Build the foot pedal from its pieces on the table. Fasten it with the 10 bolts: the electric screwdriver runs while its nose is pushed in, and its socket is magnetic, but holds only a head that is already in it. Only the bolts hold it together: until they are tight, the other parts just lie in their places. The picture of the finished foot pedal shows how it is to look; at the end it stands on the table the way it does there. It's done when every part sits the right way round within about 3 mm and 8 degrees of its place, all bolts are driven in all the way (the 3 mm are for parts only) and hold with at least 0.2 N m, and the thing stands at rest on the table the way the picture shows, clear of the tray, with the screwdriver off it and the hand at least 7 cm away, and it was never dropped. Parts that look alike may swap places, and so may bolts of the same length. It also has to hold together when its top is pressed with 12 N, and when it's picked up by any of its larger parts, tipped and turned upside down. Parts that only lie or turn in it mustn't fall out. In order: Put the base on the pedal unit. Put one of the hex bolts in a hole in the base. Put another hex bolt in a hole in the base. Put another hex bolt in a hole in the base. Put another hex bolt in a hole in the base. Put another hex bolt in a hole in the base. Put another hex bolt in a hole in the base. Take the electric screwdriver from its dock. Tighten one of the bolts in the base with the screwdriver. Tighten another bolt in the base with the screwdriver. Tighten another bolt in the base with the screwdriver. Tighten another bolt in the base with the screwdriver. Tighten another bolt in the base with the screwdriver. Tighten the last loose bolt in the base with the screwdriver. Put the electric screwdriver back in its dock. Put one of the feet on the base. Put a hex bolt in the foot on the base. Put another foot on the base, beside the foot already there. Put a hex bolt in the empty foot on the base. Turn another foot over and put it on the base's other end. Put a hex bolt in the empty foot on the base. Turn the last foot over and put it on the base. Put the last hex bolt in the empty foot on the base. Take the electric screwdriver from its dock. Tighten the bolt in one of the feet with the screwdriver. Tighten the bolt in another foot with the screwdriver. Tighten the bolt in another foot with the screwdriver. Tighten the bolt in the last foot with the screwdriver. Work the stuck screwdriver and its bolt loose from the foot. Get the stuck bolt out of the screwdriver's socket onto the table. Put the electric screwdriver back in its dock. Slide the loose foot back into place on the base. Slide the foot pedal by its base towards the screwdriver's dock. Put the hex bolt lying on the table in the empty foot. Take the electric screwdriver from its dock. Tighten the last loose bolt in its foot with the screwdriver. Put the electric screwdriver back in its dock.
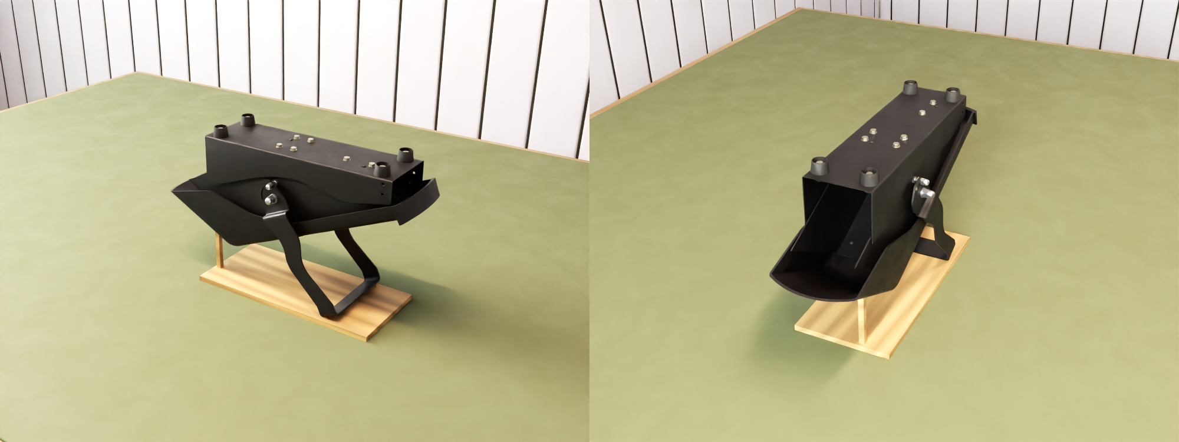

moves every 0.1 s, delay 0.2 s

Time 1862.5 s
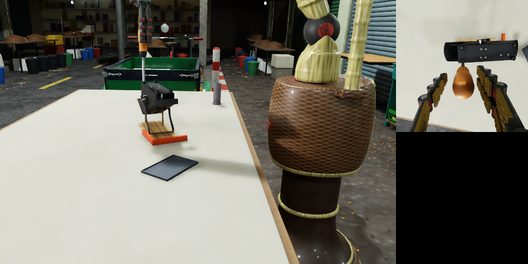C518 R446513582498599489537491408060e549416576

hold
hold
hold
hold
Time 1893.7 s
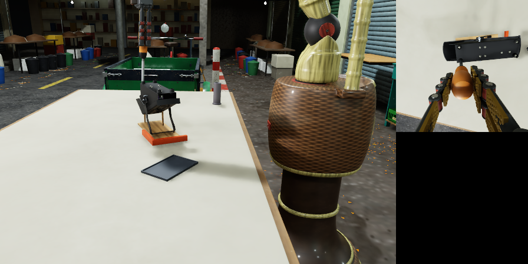C518 R447515578494600494537496407036e551415573

hold
hold
hold
hold
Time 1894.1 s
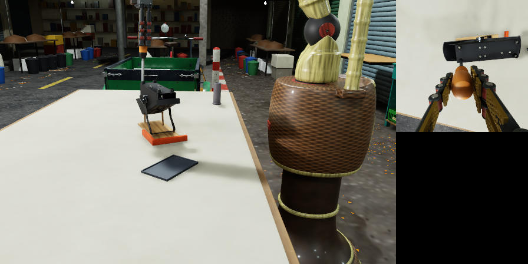C518 R447515578495600494537497407036e551415573

hold
hold
hold
hold
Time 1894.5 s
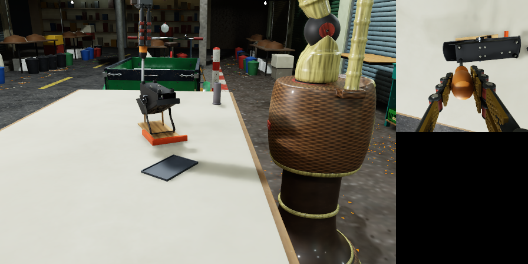C518 R447515578495600494537496407036e551415573

hold
hold
hold
hold
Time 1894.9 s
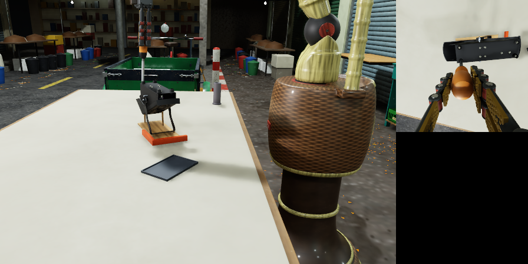C518 R447515578495600494537496407036e551415573

hold
hold
R503503498501500497500
hold
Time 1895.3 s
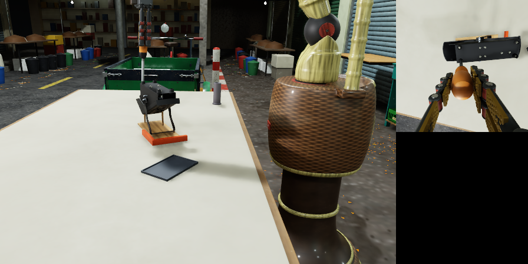C518 R447515578495600494537496407036e551415573

R503504499
hold
hold
hold
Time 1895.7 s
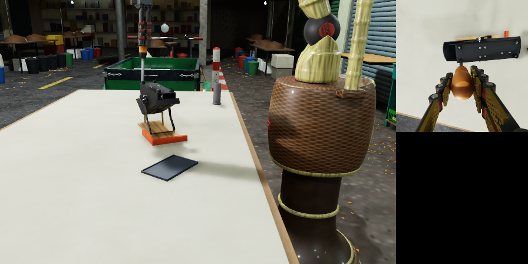C518 R447515578495600494537497407036e551415573

hold
hold
hold
hold
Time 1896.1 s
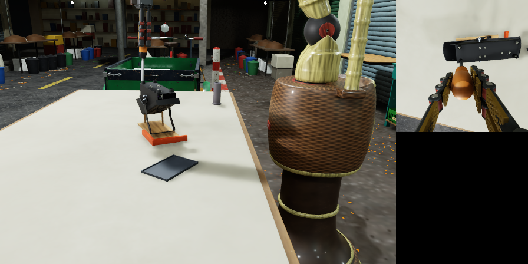C518 R447515578495600494537496407035e551415573

hold
hold
hold
R503504499
